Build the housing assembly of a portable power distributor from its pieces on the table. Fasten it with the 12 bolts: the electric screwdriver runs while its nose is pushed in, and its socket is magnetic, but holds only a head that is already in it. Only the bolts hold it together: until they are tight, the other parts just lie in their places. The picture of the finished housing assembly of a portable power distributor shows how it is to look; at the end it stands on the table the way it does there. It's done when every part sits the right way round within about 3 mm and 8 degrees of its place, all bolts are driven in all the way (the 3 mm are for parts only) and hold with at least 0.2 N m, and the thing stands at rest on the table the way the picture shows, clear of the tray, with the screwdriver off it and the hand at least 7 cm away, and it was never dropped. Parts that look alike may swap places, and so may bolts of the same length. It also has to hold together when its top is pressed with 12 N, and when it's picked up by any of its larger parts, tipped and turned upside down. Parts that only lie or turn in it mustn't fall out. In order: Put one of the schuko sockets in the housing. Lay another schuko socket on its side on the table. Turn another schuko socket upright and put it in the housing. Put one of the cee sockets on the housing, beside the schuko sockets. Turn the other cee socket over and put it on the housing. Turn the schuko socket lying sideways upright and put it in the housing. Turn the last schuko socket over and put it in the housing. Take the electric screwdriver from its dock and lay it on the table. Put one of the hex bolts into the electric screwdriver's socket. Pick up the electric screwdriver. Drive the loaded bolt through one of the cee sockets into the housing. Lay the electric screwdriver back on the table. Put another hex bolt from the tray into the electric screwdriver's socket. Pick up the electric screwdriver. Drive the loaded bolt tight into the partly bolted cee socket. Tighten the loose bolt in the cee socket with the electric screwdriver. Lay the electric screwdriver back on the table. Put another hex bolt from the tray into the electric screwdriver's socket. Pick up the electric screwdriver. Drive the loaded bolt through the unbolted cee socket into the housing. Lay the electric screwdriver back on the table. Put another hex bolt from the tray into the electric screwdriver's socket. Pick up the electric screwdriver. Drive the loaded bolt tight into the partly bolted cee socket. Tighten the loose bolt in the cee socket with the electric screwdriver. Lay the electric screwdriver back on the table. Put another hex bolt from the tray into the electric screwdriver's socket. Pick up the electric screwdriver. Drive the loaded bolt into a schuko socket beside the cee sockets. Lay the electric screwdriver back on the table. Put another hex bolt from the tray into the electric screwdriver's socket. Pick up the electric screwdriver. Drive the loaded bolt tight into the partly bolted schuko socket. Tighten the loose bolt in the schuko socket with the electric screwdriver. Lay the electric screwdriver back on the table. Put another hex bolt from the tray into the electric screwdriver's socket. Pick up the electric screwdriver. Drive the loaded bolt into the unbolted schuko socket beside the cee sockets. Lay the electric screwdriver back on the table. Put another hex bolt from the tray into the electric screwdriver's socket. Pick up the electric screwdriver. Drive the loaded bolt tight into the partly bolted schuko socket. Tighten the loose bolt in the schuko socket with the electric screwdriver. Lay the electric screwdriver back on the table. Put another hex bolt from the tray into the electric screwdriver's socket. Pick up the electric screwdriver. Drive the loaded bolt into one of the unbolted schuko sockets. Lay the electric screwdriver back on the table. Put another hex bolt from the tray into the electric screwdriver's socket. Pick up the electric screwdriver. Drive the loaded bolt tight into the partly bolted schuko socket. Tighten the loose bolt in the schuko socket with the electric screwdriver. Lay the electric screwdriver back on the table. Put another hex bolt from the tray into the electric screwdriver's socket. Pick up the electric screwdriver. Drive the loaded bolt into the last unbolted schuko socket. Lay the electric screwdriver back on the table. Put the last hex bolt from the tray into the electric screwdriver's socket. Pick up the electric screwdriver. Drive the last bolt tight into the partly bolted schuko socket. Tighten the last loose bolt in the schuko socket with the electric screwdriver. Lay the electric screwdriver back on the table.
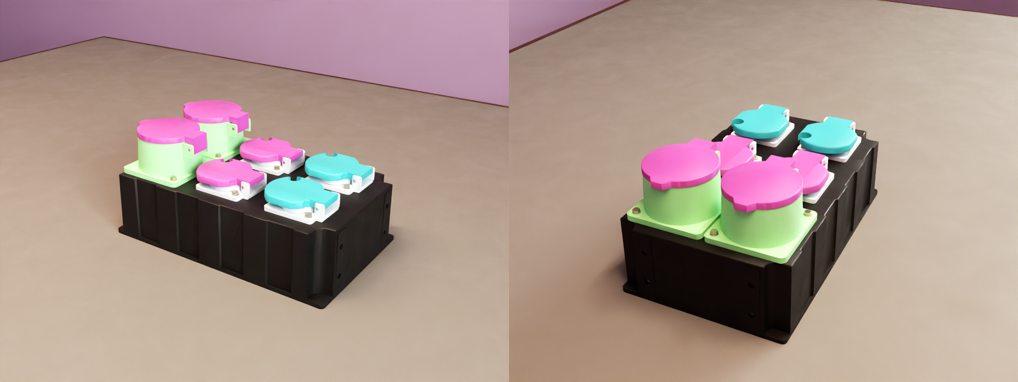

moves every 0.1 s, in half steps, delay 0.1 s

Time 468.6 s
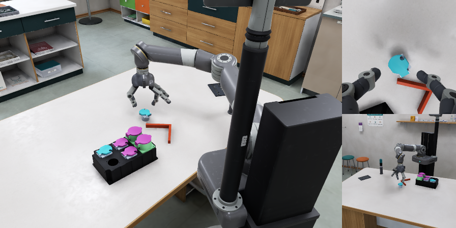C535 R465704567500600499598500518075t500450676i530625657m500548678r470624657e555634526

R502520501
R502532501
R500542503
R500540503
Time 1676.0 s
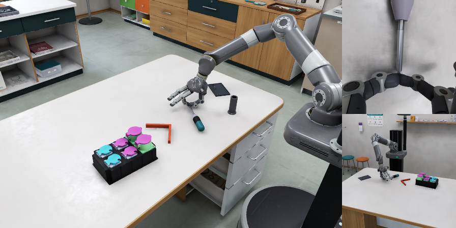C535 R526725593467594491409465478000t500490657i530612667m500507659r470613666e633610585

hold
hold
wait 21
R501500498
R501498496
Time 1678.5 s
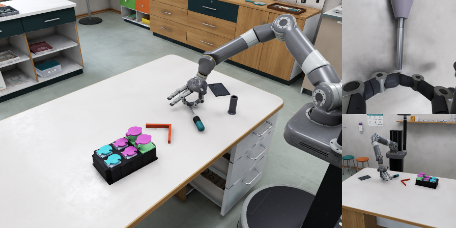C535 R525725594466594491409465478000t500490657i530612667m500507659r470613666e633610585

R501498493
R502498491
R504498493
R502498494
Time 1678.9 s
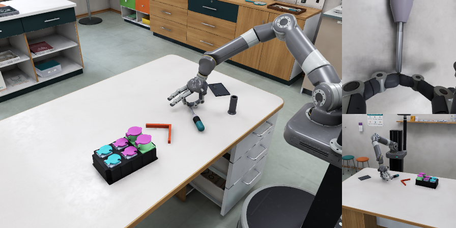C535 R526725592466594491409465478000t500490657i530612667m500507659r470613666e633610585

R502500494
hold
R503500497499500504500
R501500498497500513500
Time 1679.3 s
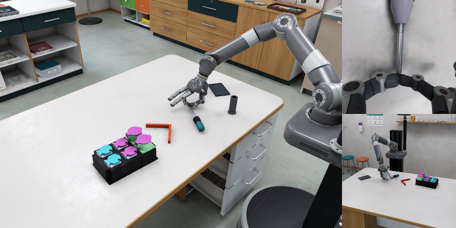C535 R526725592466594491409465478000t500490657i530612667m500507659r470613666e633609584

R504500498496500517500
R504500498496500517500
R501500498497500513500
hold
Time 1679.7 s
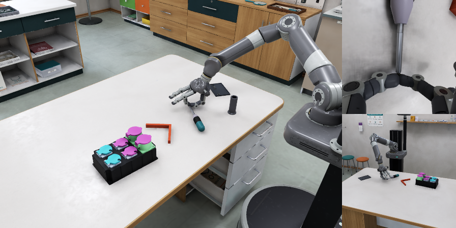C535 R526725592455589489414454479000t500490657i530612667m500507659r470613666e640611588

R500500500
R497500503
R498500506
R498500509
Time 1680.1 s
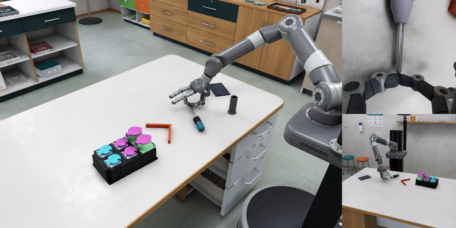C535 R526725592454588489414453479000t500490657i530612667m500507659r470613666e641612588

R498498509e505512507
R498498506
R499500504
hold
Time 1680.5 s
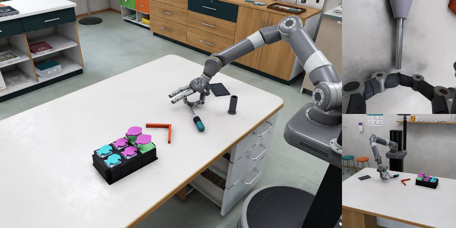C535 R526724593454588489414453479000t500490657i530612667m500507659r470613666e642614589

hold
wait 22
R500500497
R501502493
R502502491
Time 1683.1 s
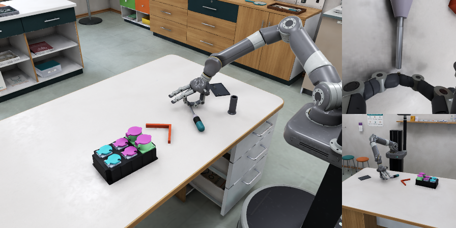C535 R526725593454588489414453479000t500490657i530612667m500507659r470613666e642614589

R504502493
R502500494
R501500496
R500500494
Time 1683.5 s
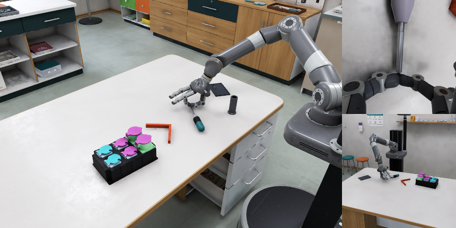C535 R526725592454588489414453479000t500490657i530612667m500507659r470613666e642613589

R501500496
R501500496501500493500
R498500496503500487500
R495498496504500483500
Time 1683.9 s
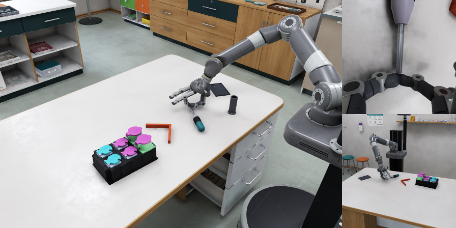C535 R527725591457590489413456479000t500490657i530612667m500507659r470613666e639611587

R498498499504500483500
R500498497503500490500
hold
R500498500501500498500
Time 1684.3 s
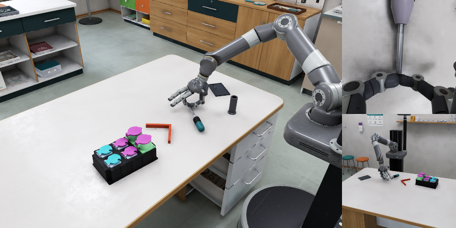C535 R526725591466594491409465478000t500490657i530612667m500507659r470613666e634609585

R499498504
R496500507
R498500509
R499500510
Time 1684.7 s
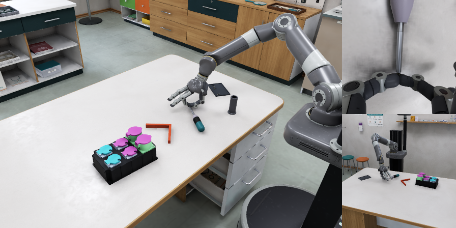C535 R526725592466594492409465478000t500490657i530612667m500507659r470613666e633610585

R499500507
R499500504
hold
hold
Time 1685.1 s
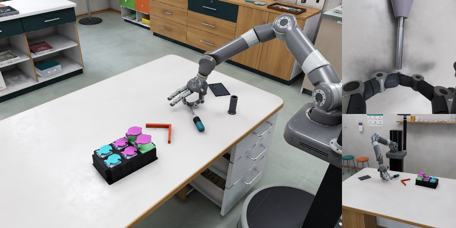C535 R526725593466594492409465478000t500490657i530612667m500507659r470613666e633610585

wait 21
R501500498
R503498497
R504498493500502500500
R505498491
R505500491
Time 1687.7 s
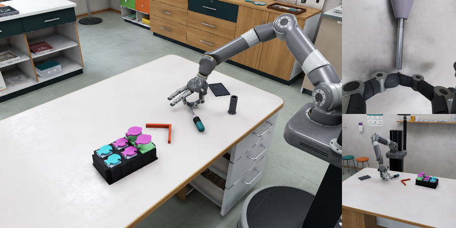C535 R526725592466594492409465479000t500490657i530612667m500507659r470613666e633609585

R502500494
R502500494
R500500494498500499500
R501500493499500502500
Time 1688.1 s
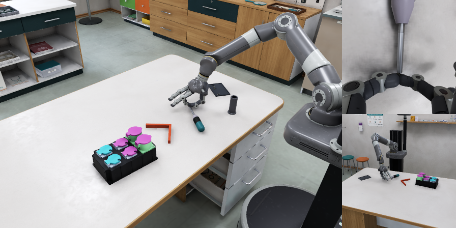C535 R527725591466594492409465479000t500490657i530612667m500507659r470613666e634608584

R500502494498500509500
R501502496496500515500
R503500497495500519500
R503500497496500517500
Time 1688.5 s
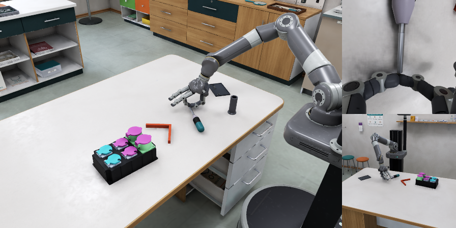C535 R527725591461592491411460480000t500490657i530612667m500507659r470613666e637609586

hold
R501500498
R499500502
R499500504
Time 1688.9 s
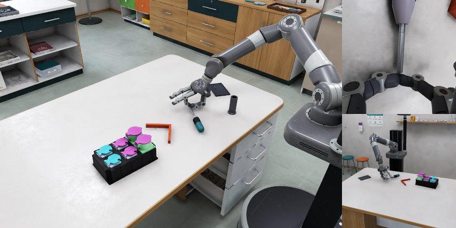C535 R527725590454588489414453480000t500490657i530612667m500507659r470613666e641611588

R498500509
R498500509
R499500507
R499498504
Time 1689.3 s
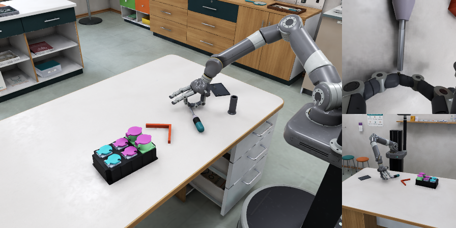C535 R526725592454588489414453481000t500490657i530612667m500507659r470613666e641612589

hold
R499500502
hold
hold
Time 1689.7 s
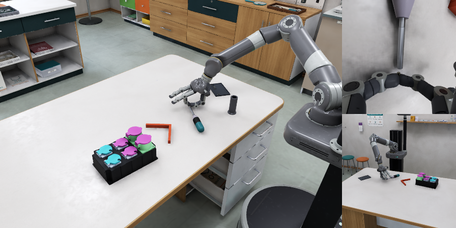C535 R526725592454588489414453480000t500490657i530612667m500507659r470613666e641612589

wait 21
R498500496
R498500493
R498500493
R498502493
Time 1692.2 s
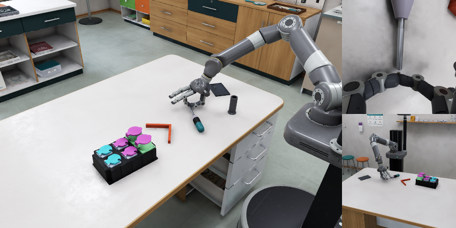C535 R526725592454588489414453481000t500490657i530612667m500507659r470613666e641612588

R501502493
R502500494
R501498496
hold
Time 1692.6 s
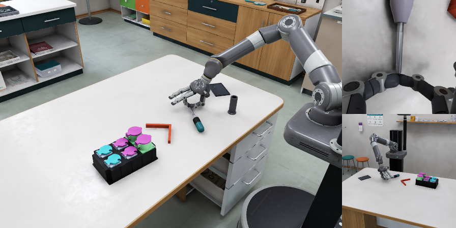C535 R526725590454588489414453480000t500490657i530612667m500507659r470613666e641611588

R500500497501500493500
R501500496503500484500
R500500494504500483500
R498498496504500483500
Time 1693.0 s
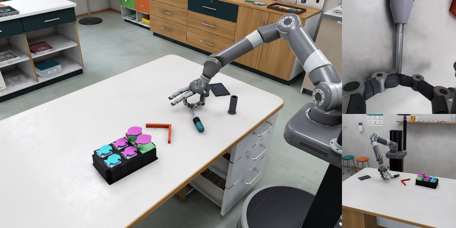C535 R526725590461591490411459480000t500490657i530612667m500507659r470613666e636609585

hold
hold
R502500501
R500500506
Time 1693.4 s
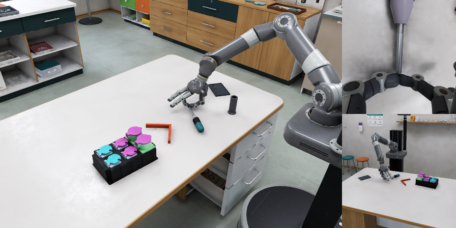C535 R526725590466594492409465479000t500490657i530612667m500507659r470613666e633608584

R498500509
R498500509
R496498507
R498498506
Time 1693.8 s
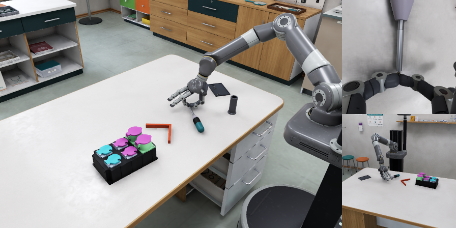C535 R526725591466594492409465479000t500490657i530612667m500507659r470613666e633609584

hold
hold
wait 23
R501500498
R501498496
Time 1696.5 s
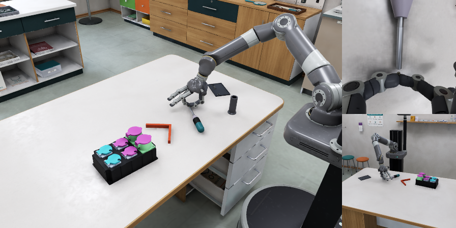C535 R526725592466594492409465479000t500490657i530612667m500507659r470613666e633609584

R501498493
R502500491
R502502491
hold
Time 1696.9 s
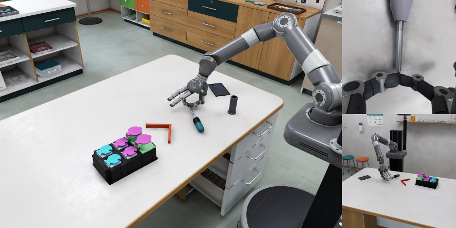C535 R526725590466594492409465479000t500490657i530612667m500507659r470613666e633608584

R501500496
R502500494
R501500496499500504500
R501500496497500510500
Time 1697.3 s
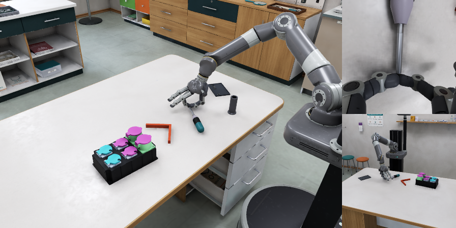C535 R526725589466594492409465479000t500490657i530612667m500507659r470613666e633608584

R503500497494500516500
R503500497495500519500
R501500498497500513500
R500500500
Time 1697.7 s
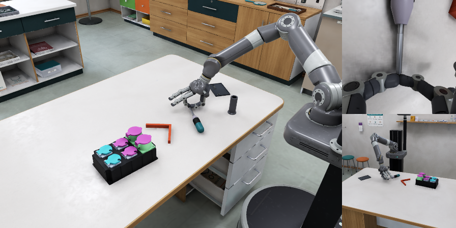C535 R526725589457589489413455481000t500489657i530612667m500507659r470613666e639610587

R499500502
R500500506
R501500508
R499500510
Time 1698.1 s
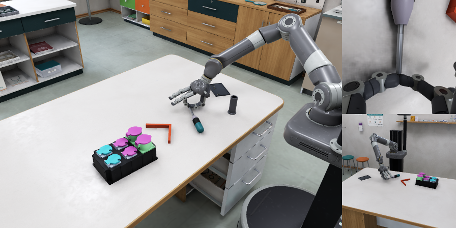C535 R526725589455588489414453481000t500489657i530612667m500507659r470613666e640611588

R499500510
R498500509
hold
R499500502m500499500
